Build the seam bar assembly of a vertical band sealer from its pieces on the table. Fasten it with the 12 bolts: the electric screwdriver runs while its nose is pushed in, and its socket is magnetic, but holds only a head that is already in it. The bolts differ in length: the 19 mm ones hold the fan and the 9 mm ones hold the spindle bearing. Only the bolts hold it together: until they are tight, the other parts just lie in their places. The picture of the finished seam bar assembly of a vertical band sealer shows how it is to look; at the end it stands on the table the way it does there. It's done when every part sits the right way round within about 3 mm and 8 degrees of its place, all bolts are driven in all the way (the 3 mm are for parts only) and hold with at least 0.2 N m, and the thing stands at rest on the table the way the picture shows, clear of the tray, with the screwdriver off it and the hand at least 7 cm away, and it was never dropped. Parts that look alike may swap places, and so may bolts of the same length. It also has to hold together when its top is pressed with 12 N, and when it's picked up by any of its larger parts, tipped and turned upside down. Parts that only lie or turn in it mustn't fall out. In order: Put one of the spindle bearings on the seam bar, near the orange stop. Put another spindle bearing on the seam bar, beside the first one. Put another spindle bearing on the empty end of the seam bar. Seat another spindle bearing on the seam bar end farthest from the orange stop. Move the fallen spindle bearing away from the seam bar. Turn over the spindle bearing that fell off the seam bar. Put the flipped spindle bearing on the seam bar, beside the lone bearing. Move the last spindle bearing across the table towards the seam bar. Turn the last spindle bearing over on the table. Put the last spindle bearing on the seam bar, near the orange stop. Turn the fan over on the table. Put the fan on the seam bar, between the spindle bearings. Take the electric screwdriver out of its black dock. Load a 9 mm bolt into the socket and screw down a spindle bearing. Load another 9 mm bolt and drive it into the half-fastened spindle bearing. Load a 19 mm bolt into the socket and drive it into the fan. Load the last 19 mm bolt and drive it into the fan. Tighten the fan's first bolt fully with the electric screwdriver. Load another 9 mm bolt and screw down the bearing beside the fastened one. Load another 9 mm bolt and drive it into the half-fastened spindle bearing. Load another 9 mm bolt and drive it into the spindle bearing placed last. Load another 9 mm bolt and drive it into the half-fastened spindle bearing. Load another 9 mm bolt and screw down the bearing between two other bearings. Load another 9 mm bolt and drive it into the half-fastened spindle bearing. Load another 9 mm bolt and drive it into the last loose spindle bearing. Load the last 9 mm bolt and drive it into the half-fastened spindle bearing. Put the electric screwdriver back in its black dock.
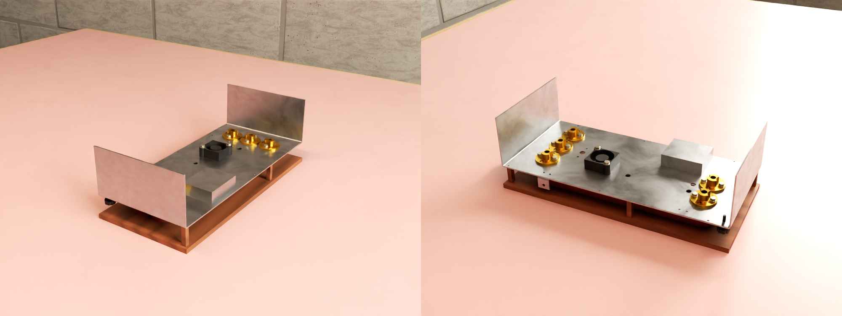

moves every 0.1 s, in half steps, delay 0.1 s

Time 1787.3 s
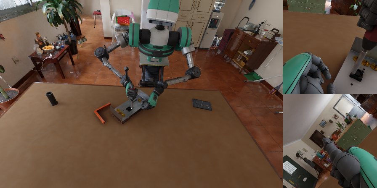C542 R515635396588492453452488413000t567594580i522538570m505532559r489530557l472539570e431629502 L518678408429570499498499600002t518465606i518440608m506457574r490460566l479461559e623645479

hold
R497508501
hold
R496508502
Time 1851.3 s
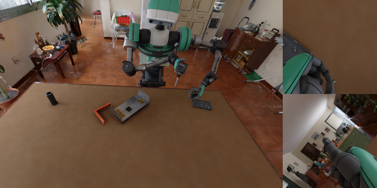C542 R587599418574491434433489426000t567594580i522537569m505532558r489530555l472537568e491637466 L609669436410542509471424559000t518460606i519447608m507457571r490459563l479461557e674603522

R498496499502504501500 L470488495473506530500
R499498502502504501500 L467490495471502529500
R499498502500504500500 L467492495470500528500
R499500502500504500500 L467490492468498527500
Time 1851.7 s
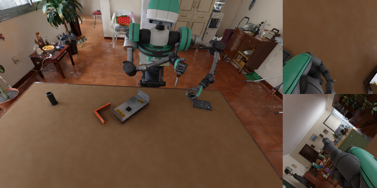C542 R587599418573492432431489428000t567594580i522537569m505532558r489530555l472537568e492637466 L602666434403524506488433573000t518460606i519447608m507457571r490459563l479461557e674605523

R498498499500504500500 L466490494469496525500
R498498499502506501500e505494496 L464490496467494524500
R498498499 L464490496467492521500
R498498499499504502500 L466488494466486518500
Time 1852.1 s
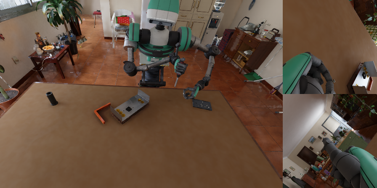C542 R587599418570492429429490430000t567594580i522537569m505532558r489530555l472537568e493637466 L595664433400508500496450586000t518460606i519448608m507457571r490459563l479461557e671618528

R498500499499504502500 L463488495467480517500
R498498499500504500500 L463490495468478515500
R497498501502504501500 L463490495468478515500
R497498501502504501500 L463490495470478513500
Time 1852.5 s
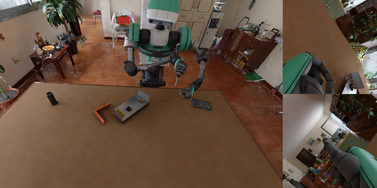C542 R586599417568491428427489432000t567594580i522537569m505532558r489530555l472537568e494636466 L588661431401496487489470595000t518460606i519448608m507457571r490459563l479461557e661636537

R498498499502504501500 L464490496471476512500
R498498499500504500500 L464490496472472506500
R498498499500504500500 L466490497473468504500
R497500501500504500500 L466490497476466503500
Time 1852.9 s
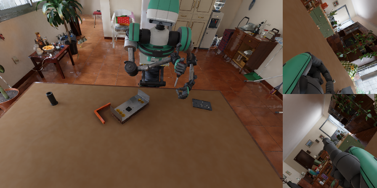C542 R586599417566491426425489434000t567594580i522537569m505532558r489530555l472537568e495637466 L581659429405485471473488596000t518460606i519448608m507457571r490459563l479461557e642653546

R497498501502504501500 L466488497476466503500
R500498500502504501500 L464488496476466503500e349530529
R500504500502504501500 L471490497481472504500
R500514500
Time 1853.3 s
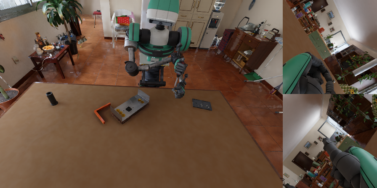C542 R586599417564492424424489436000t567594580i522537569m505532558r489530555l472537568e497637466 L575656427415477453451503587000t518460606i519448608m507457571r490459563l479461557e614662554

R500524500 L496498499497496501500
R503526499
R500522500
R498516499
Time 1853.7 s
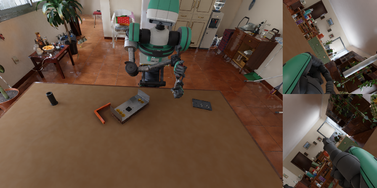C542 R586603416564492424423489437000t567594580i522537569m505532558r489530555l472537568e496638467 L574656427417475450448505585000t518460606i519448608m507457571r490459563l479461557e605663554

R497512501500500500500
R500506500
R502502501
R502500501
